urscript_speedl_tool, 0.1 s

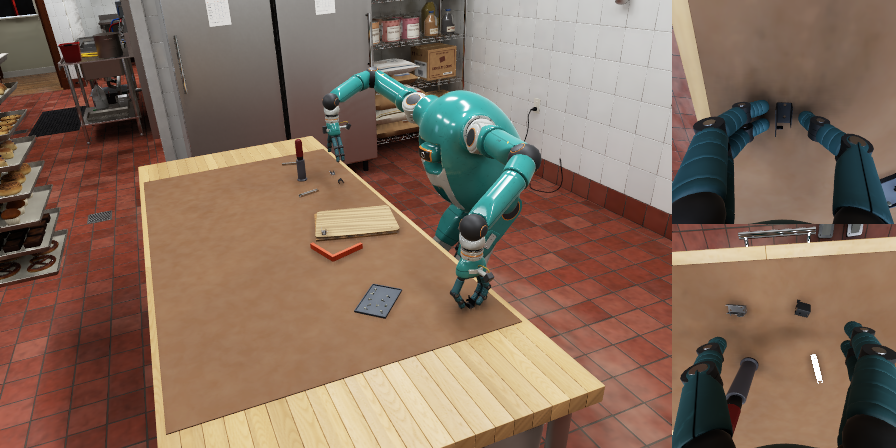R -63 777 2254, 0 100 0, 34 0 -94, 126, tips 0 -75 146, 12 74 147, -12 74 147. L 313 892 1239, -1 100 0, -91 -1 -41, 32, tips 0 25 146, 12 -24 146, -12 -24 147. Base. Camera 1669, -3 45 89, 100 7 0

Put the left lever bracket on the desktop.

speedl(in_tool([0.000, 0.000, 0.000, 0.00, 0.00, 0.00]), a=5) # right
rq_move(0) # right
set_thumb([0.000, 0.000, 0.000]) # right
set_index([0.000, 0.000, 0.000]) # right
set_middle([0.000, 0.000, 0.000]) # right
speedl(in_tool([0.000, 0.000, 0.000, 0.00, 0.00, 0.00]), a=5) # left
rq_move(205) # left
set_thumb([0.000, -0.063, -0.001]) # left
set_index([0.000, 0.054, -0.001]) # left
set_middle([0.000, 0.052, -0.001]) # left
set_base([0.000, 0.000, 0.00])
